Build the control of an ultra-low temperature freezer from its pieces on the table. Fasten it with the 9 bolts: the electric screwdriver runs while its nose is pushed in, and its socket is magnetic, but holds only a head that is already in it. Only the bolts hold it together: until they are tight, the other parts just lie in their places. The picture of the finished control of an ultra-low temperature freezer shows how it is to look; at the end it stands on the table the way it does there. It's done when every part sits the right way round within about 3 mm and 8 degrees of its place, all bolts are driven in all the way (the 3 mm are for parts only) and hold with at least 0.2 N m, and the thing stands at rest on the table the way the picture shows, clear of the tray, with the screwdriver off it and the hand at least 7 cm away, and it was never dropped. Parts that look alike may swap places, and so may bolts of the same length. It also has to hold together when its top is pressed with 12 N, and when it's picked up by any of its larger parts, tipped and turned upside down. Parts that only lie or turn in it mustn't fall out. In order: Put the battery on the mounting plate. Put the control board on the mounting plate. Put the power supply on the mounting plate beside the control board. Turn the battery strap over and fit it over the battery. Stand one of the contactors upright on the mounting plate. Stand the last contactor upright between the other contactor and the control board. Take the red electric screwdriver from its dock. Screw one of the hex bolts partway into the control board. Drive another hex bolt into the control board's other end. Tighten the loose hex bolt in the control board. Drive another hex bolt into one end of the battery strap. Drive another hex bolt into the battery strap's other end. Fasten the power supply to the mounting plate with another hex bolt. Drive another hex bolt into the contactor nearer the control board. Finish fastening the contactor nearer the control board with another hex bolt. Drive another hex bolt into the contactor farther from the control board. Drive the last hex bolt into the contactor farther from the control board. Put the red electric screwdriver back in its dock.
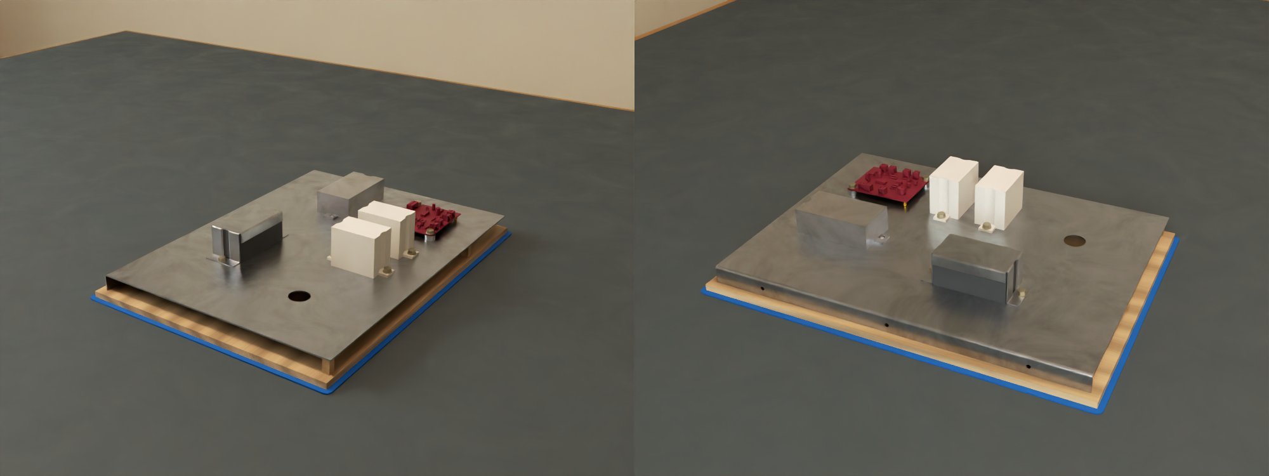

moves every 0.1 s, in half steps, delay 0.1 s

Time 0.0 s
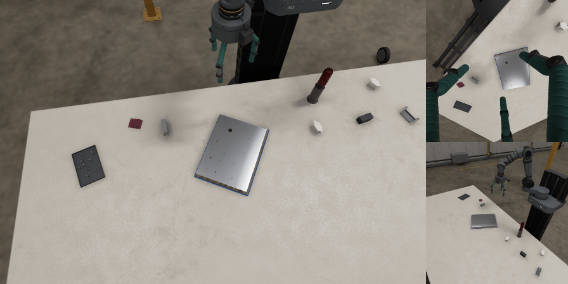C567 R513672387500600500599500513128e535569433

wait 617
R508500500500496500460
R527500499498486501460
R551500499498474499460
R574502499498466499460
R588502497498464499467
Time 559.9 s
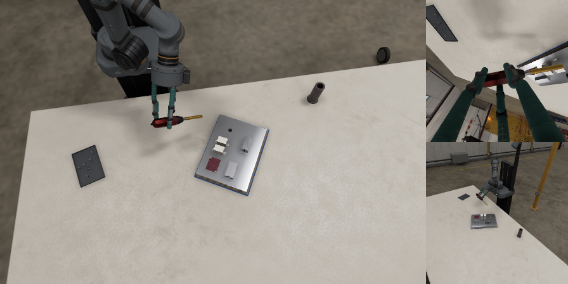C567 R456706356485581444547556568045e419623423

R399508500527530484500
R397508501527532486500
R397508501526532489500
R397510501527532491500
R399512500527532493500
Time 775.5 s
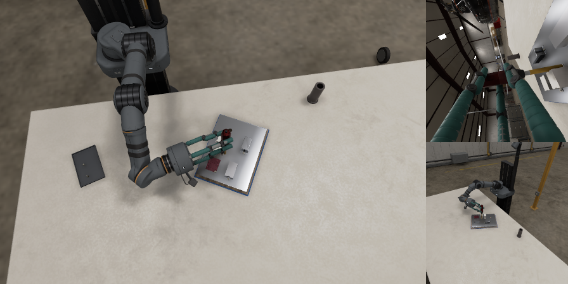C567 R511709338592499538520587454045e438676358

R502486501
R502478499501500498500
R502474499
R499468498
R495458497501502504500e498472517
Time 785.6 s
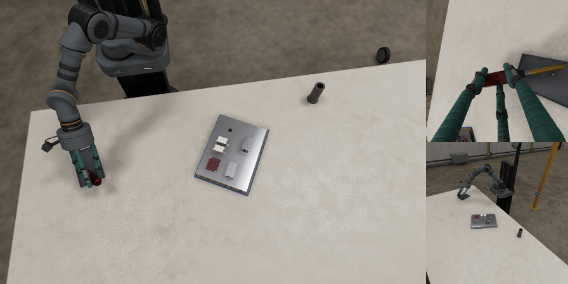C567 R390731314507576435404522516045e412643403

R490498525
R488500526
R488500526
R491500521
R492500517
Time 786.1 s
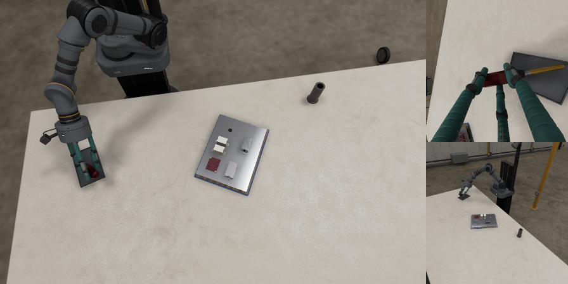C567 R387731320507576435404522516045e411641408

R494498510
R498498507
hold
R502498499
hold
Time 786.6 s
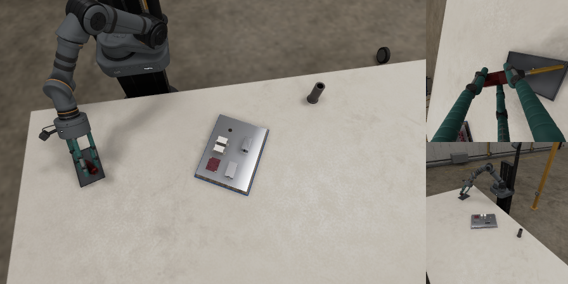C567 R386731322507576435404522516045e411641408

R503498497
hold
hold
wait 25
R501498502
R509496516494488502500
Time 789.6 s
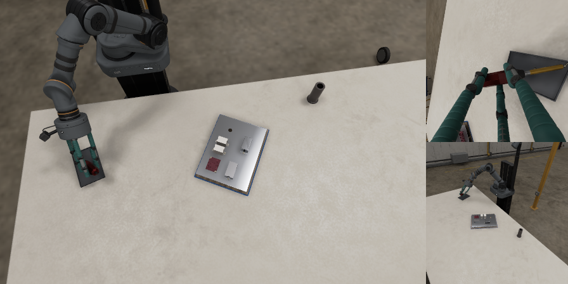C567 R387730322507576435404522516045e411641408

R520494534489472505500
R522494544486468508500e487496530
R521498538487472506500
R515500525493478504500e488496509
R509500518497484503500
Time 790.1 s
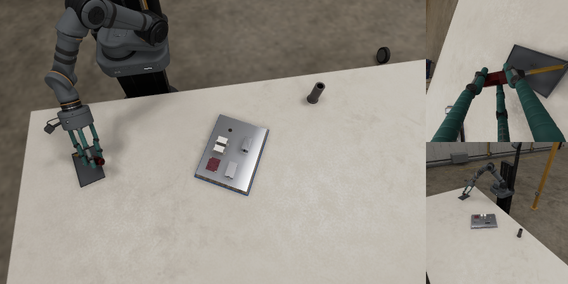C567 R391730329517570431402518494045e409641415

R503500512497492503500
R502502508498496501500e497496495
R503500505
R502500499500498500500
hold
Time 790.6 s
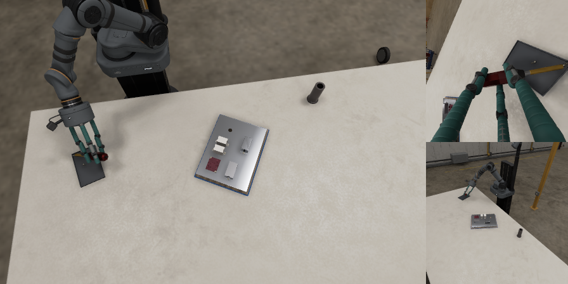C567 R392730332522569431402517486045e407640415

R499498502
hold
hold
R500498500
hold
hold
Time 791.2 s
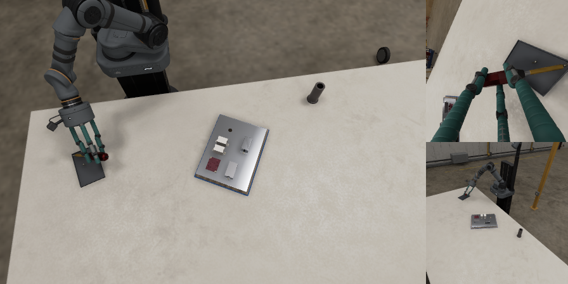C567 R392730332522568431403516485045e407640415

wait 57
R499500502
R497500503
R496500501e495494491
R496500501
R496500499
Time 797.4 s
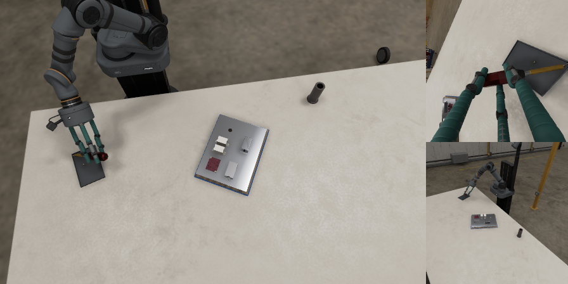C567 R392730332522568430402516485045e407639414

R495500503e496496493
R492498502
hold
R498500501e494496493
R500500500505496497500
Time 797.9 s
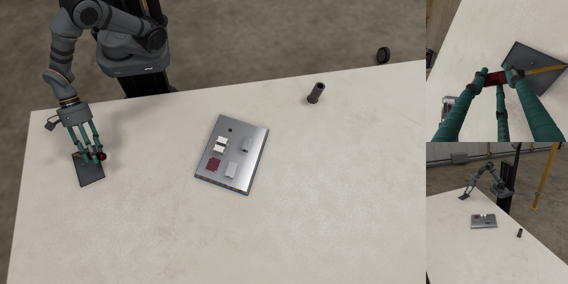C567 R390730333522569431402516485045e406638412

R500500500515492494500
R500502500521488492500
R498502501519488493500
R498502501514492496500
R498500501
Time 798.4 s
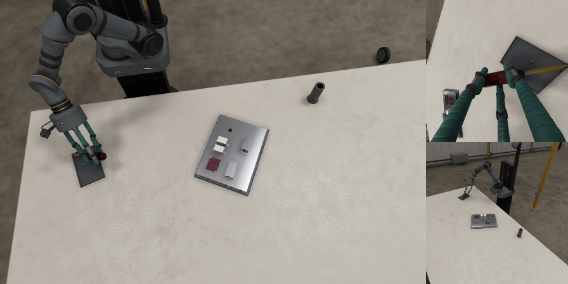C567 R391731333530577443405523480045e403638406

R498500501501500498500
hold
R498500501
hold
hold
hold
